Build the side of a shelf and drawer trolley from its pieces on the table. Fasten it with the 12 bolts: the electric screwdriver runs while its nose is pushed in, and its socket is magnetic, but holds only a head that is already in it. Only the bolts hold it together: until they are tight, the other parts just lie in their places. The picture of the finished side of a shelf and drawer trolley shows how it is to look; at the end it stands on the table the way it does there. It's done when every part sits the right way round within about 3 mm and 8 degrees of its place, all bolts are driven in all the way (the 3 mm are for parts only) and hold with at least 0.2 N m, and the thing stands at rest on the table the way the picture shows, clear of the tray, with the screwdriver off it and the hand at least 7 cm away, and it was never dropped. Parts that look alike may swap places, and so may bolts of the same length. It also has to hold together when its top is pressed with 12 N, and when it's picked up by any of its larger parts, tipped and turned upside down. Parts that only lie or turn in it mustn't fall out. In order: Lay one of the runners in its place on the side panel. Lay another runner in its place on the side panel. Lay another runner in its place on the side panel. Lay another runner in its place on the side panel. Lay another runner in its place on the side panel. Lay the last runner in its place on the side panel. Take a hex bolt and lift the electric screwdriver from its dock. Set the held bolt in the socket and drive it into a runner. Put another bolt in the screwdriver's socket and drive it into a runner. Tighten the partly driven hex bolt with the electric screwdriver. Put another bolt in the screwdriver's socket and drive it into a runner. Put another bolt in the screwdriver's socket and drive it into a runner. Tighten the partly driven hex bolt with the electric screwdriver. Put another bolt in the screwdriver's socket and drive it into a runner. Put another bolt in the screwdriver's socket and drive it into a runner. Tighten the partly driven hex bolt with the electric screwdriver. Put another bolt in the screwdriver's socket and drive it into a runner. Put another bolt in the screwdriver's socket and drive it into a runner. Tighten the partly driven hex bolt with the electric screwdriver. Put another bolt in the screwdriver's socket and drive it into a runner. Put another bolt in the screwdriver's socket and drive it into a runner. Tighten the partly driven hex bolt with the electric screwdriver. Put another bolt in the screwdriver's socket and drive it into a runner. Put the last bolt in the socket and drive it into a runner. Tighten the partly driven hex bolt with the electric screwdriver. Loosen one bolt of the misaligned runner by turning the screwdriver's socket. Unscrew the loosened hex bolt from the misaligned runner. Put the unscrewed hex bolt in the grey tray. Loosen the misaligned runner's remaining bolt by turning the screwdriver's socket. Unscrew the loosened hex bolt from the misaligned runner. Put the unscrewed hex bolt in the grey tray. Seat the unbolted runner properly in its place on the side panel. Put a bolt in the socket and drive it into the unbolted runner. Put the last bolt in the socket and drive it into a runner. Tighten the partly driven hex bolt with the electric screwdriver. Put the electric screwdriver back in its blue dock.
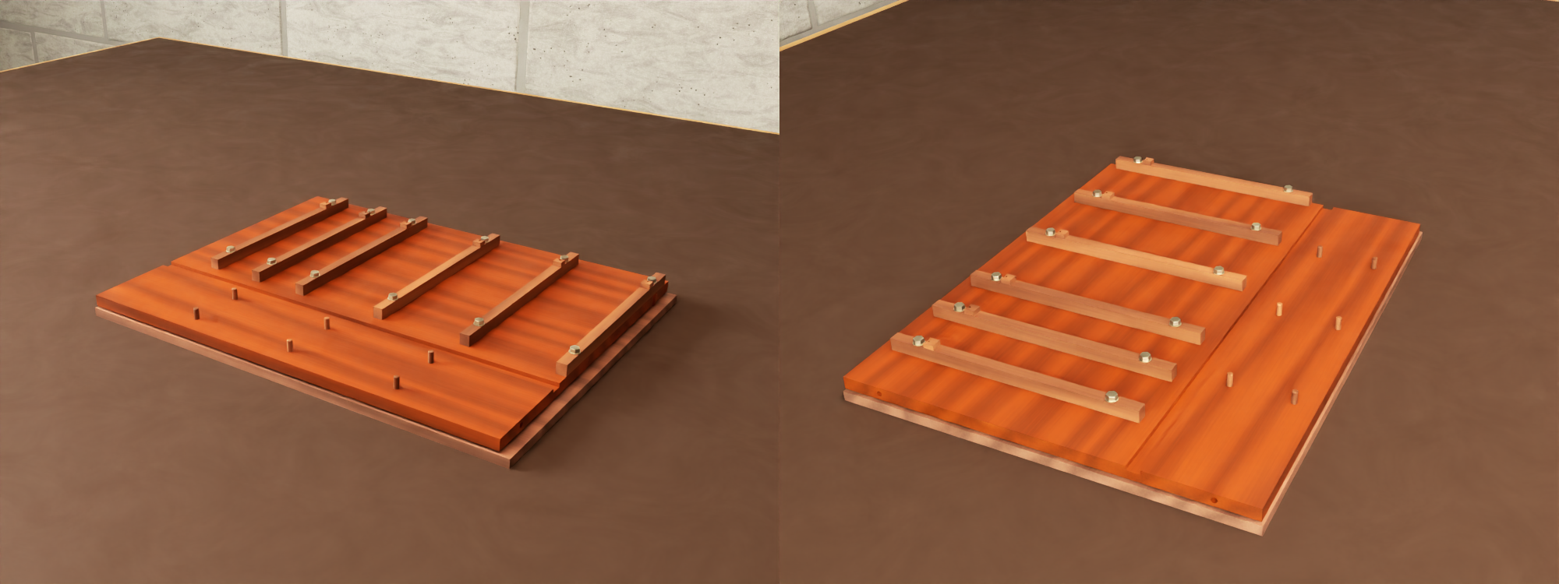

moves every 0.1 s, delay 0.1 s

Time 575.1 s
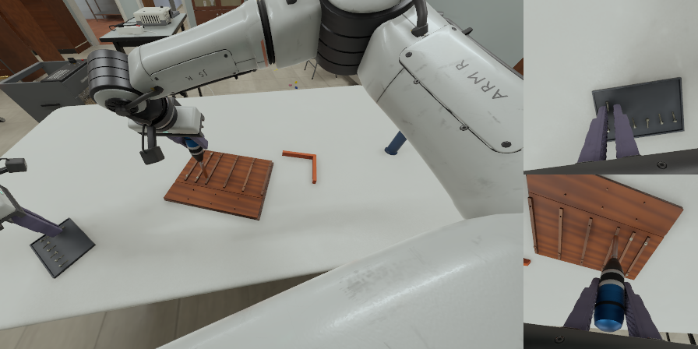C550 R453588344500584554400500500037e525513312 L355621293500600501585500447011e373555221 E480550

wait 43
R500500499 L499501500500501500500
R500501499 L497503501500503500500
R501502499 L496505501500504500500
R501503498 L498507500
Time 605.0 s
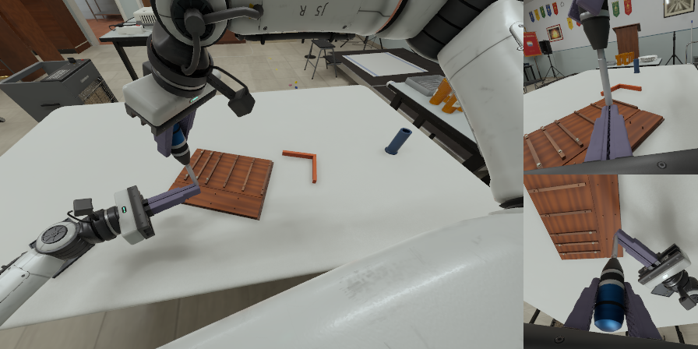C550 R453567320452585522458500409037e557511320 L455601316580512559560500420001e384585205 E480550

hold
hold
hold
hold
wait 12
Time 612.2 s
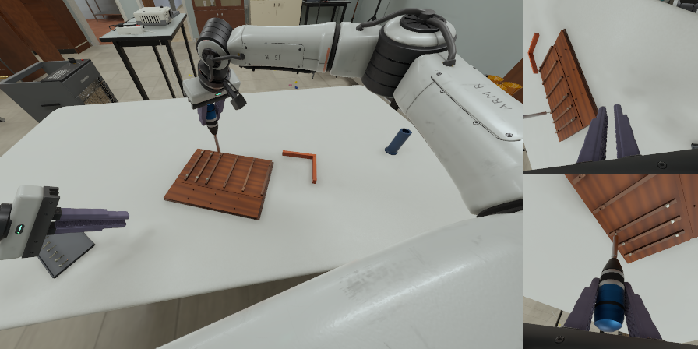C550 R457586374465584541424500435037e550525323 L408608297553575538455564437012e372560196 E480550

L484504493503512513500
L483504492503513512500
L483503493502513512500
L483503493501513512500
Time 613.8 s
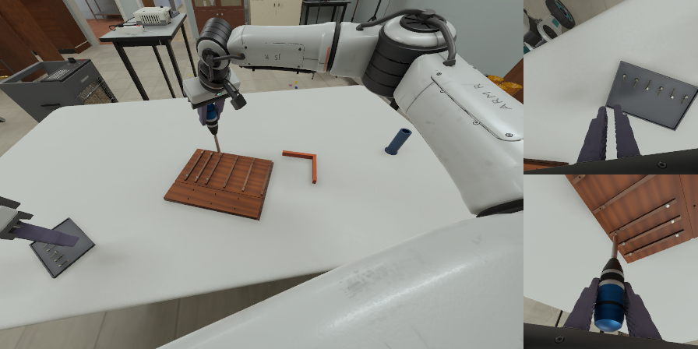C550 R457586374465584541424500435037e550525323 L379612285514599509402513511012e371557202 E480550

L483501493497516508500
L482503492496515508500
L485509494496512507500
L489516496497509505500
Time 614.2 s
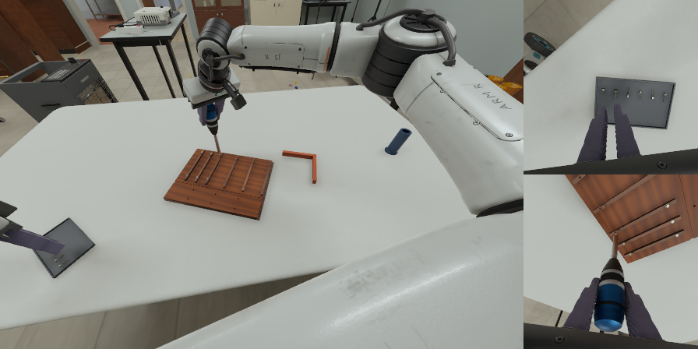C550 R457586374465584541424500435037e550525323 L372614282503600501406503534012e371557204 E480550

L494519497499506502500
L498517498500502501500
L500510499
hold
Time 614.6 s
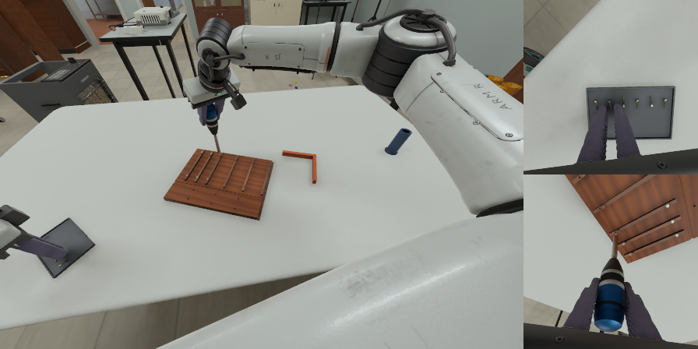C550 R457586374465584541424500435037e550525323 L370621281500600499408501540012e372559205 E480550

hold
hold
hold
hold
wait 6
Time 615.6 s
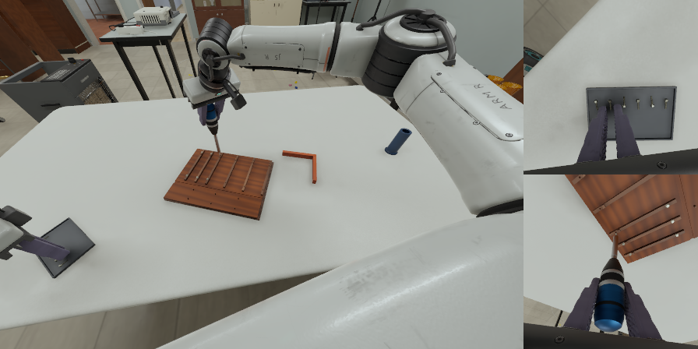C550 R457586374465584541424500435037e550525323 L370621281500600499408500540012e372559205 E480550

hold
hold
hold
hold
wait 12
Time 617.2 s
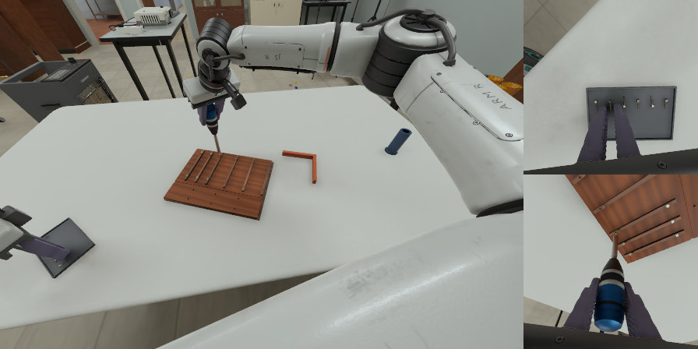C550 R457586374465584541424500435037e550525323 L370621281500600499408500540012e372559205 E480550

hold
hold
hold
hold
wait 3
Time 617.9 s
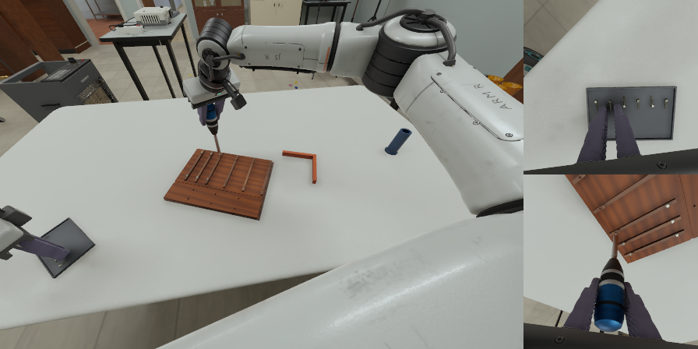C550 R457586374465584541424500435037e550525323 L370621281500600499408500540012e372559205 E480550

hold
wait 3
R500500499 L499502500
R501501499 L499505500500501500500
R501502499 L500506500
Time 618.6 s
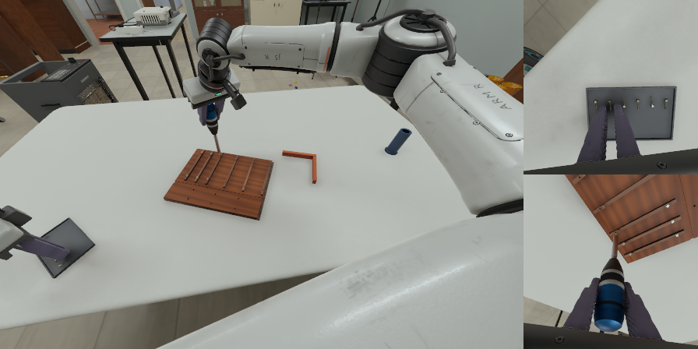C550 R457586374465584541424500435037e550525323 L370622281500600499408500540012e372559205 E480550

R502502500 L500505500500501500488
R501501499 L500503500
R499500498
R498500499
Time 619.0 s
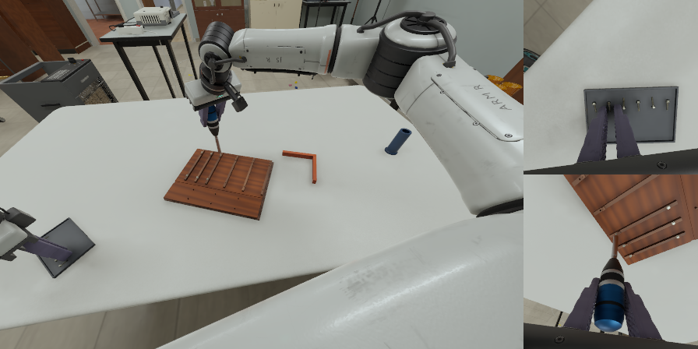C550 R457587374465584541424500435037e550526324 L370624281500600499409500541012e372560205 E480550

R498499501
R500499503
R502499502
hold
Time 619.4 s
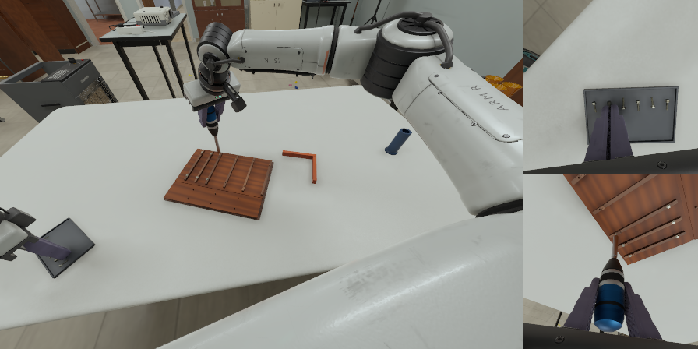C550 R457588374465584541424500435037e549526324 L370624281500600499409500541001e372560205 E480550

R501499499
L500500500
R500500499 L500499500
L500495500
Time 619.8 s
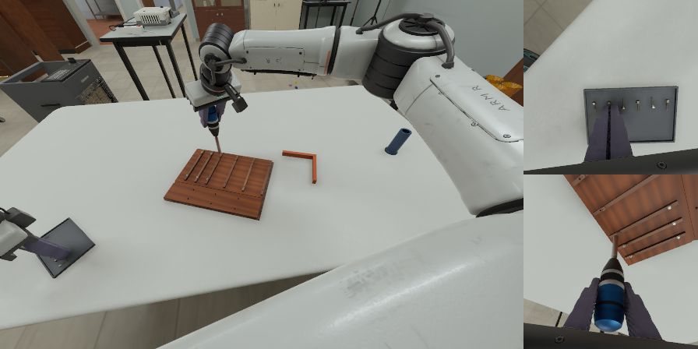C550 R457588374465584541424500435037e550526324 L370624281500600499409500542001e372560205 E480550

L500491500
L500493500
L500497500
hold
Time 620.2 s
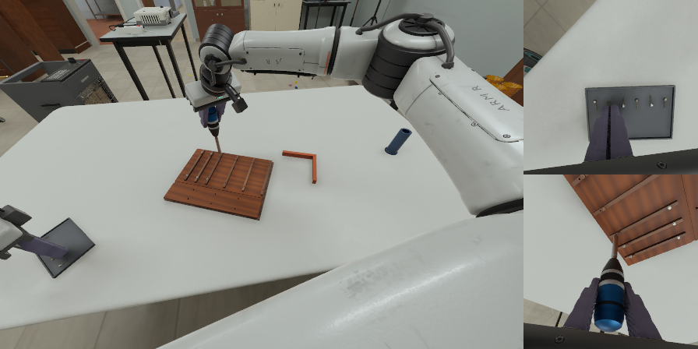C550 R457588374465584541424500435037e550526324 L370621281500600499409501541001e372559205 E480550

hold
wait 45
R500501500
R501503499
R501503499
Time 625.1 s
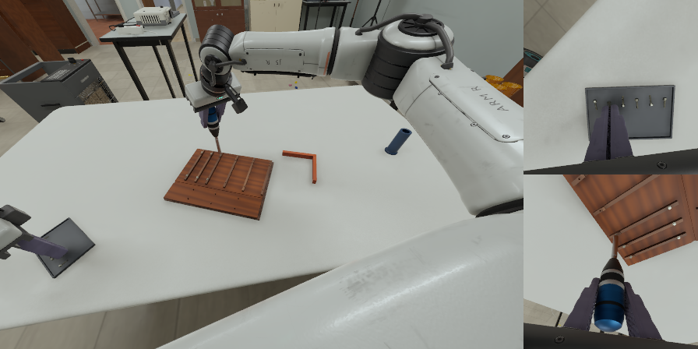C550 R457589374465584541424500435037e550526324 L370621281500600499409501541001e372559205 E480550

R501501499
R500500499
R498499499
R498499500
